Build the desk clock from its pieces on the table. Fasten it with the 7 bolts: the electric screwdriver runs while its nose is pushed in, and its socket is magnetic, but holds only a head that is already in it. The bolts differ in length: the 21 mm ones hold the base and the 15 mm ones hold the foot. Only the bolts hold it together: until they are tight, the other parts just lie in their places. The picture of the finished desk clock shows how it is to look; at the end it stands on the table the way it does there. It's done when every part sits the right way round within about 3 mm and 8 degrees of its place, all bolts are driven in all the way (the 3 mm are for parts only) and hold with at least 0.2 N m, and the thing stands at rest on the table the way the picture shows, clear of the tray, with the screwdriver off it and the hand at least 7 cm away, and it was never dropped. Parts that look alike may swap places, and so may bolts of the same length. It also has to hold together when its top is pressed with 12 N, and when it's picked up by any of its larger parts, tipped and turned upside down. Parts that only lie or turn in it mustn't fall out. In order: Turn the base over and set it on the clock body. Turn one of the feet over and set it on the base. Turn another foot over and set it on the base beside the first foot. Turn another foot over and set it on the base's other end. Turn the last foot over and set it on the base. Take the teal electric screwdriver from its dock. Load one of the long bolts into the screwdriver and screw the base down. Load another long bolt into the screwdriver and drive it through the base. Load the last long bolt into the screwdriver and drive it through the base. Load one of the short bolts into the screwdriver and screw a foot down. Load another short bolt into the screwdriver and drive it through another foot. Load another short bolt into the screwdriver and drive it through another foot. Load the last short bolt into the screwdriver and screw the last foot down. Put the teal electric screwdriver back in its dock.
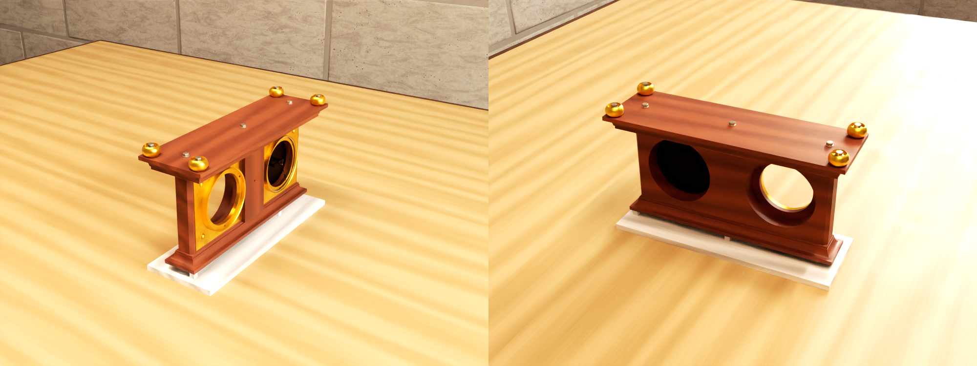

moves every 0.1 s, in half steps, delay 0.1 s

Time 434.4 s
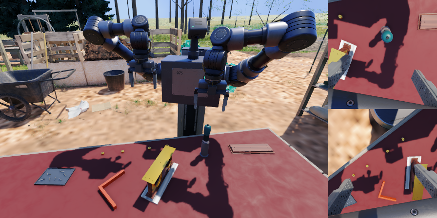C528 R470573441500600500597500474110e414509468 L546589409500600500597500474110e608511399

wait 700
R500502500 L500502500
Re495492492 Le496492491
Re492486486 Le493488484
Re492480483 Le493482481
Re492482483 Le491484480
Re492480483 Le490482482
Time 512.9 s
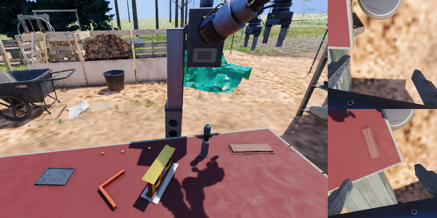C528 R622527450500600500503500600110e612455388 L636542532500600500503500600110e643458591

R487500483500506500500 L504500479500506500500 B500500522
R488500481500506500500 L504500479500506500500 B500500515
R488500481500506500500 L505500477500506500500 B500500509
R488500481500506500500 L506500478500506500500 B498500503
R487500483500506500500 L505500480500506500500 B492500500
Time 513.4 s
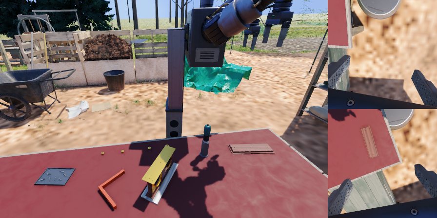C528 R622527450500600500503500600110e613455388 L636543531500600500503500600110e640458591

R488498485500504500500 L503498483500504500500 B481500500
R488498493500504500500 L496498491 B469500500
R485496498 L488496497 B458500500
B450500500
B441500500
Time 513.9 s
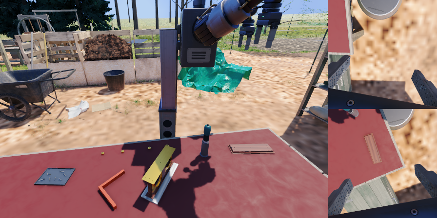C528 R603527449500600500506500600110e595455386 L619543530500600500505500600110e624458590

B436500500
B433500500
B432500501
L499500502 B432500501
B435500501
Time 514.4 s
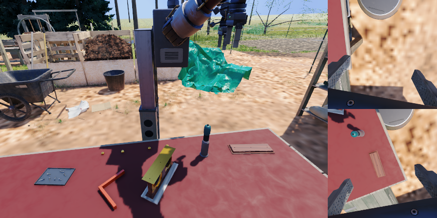C528 R572527450500600500506500600110e567455388 L588542532500600500505500600110e596458592

B439500500
L503500499500502500500 B446500500
B454500500
B465500501
B476500501
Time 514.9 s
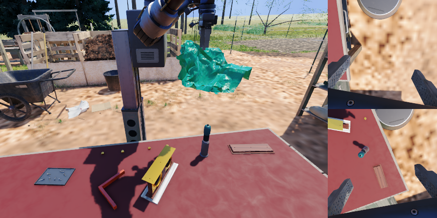C528 R541527452501600500506500600110e534455390 L557542534500600500506500600110e562458594

B487500500
B496500497
R505502496 L508502495 B500500491
R497502489500504500500 L507502488500502500500 B501500483
R485500482500506500500e445462487 L503500476500506500500 B500500474
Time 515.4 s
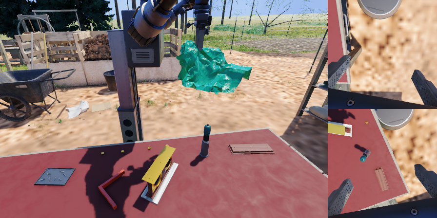C528 R537527450500600500509500600110e527455388 L556543531500600500508500600110e561458591

R477498476500508500500e350374523 L500498469500508500500 B500500465
R488442561496462469500e313308617 L497496467500510500500 B500500457
R503462586461434471500e396314727 L498496473500508500500 B500500450
R497464555489472484500 L499498483498508499500 B500500444
R493488515510504504500 L505502489498508499500 B500500436
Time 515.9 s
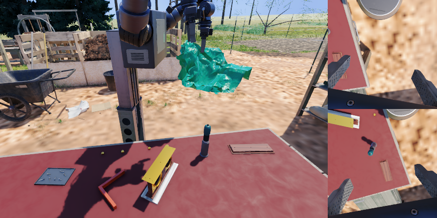C528 R525522447512598487503513599110e486425406 L556542509500600500531500595110e573458567

R496486483526516504500e471536414 L509504475500508500500 B500500432
R492502467512506503500 L499502452503506499500 B500500427
R485502474508502502500 L494500461503506499500 B500500421
R483496497503502502500 L489496484 B500500418
R488492516502502501500 L491496504498504499500 B500500417
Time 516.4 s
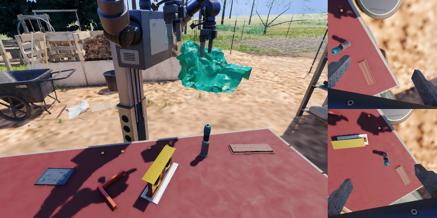C528 R506521429508600497534500594110e457430392 L553543479500600501557499582110e581458538

R496494518502502501500 L498498508 B500500415
R500498507 L500500500497502501500 B500500415
R500502493 L500502488 B500500415
B500500416
L498500496 B500500417
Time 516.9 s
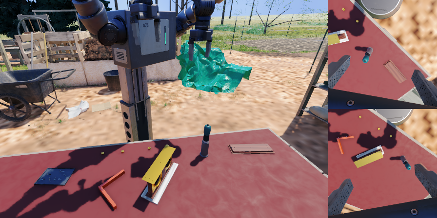C528 R476520421506600496564499576110e412431401 L537543449500600500582501557110e581458491

R500498504 L499498509 B500500422
R504498509497498501500 L506498518500498500500 B500500426
R510500506494498501500 L511498516500496500500 B500500430
R513502498494498501500 L515500509500496500500 B500500435
R510504492 L515500507500496500500 B500500441
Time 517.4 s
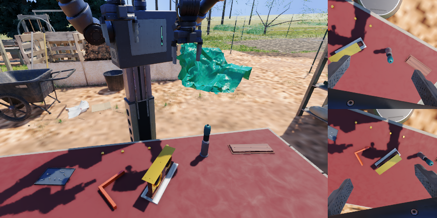C528 R453520421504600492582501558110e387430418 L519542434500600500594500534110e573458460

R507504493494498501500 L515502509500494500500 B500500449
R509504496492496502500 L518500513500492500500 B500500457
R514504499491494504500 L520500517500492500500 B500500464
R517504499491492506500e535482512 L525498517500492500500 B500500473
R490502496517518484500e440538472 L527500517500494500500 B500500481
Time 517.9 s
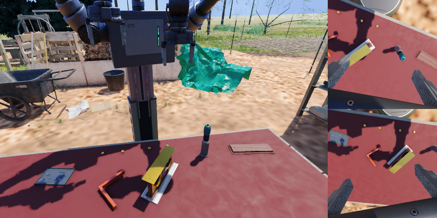C528 R441521421501599486588506548110e380428431 L511542428500600500597500526110e569458446

R433548471532548498500e418604389 L528500515500492500500 B500500490
R440550468528538503500e448622360 L520500513500492500500
R477534472511510509500e515588387 L510500506501492498500
R519500488499494502500e526552431 L516502505
R523496505e522538453 L520500513499496502500
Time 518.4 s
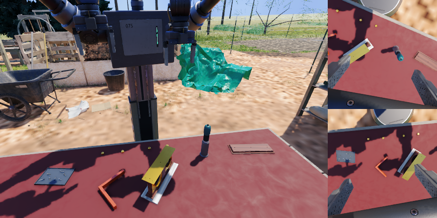C528 R432527416501600500596499530110e371448409 L514543429501600500596499530110e573458448

Re521554443 L515498514499498502500
hold
R493504496
hold
hold
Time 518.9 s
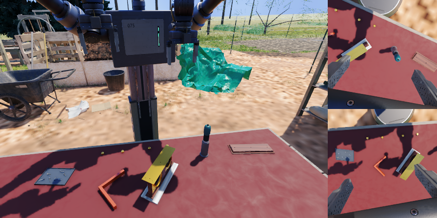C528 R434527417500600500595500530110e374455402 L516542431500600500595500531110e574458448

hold
L506500506
hold
hold
hold
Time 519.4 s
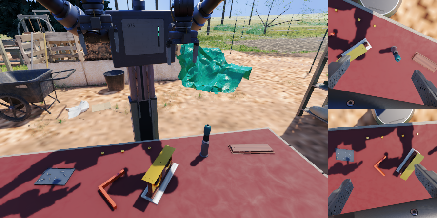C528 R435527417500600499595500530110e374455402 L516542431500600500595500531110e574458448

hold
hold
hold
hold
hold
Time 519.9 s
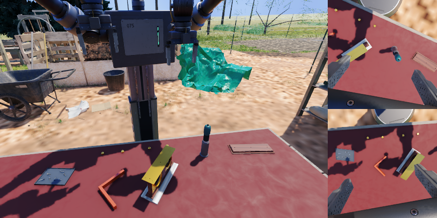C528 R435527417500600499595500530110e374455402 L516542431500600500595500530110e574458448

hold
hold
hold
hold
hold
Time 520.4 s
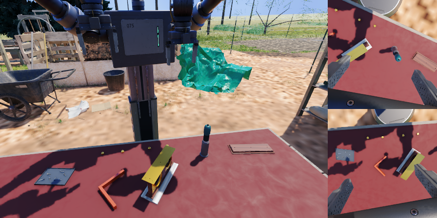C528 R434527417500600500595500530110e374455402 L516542431500600500595500530110e574458448

hold
hold
hold
hold
hold
hold
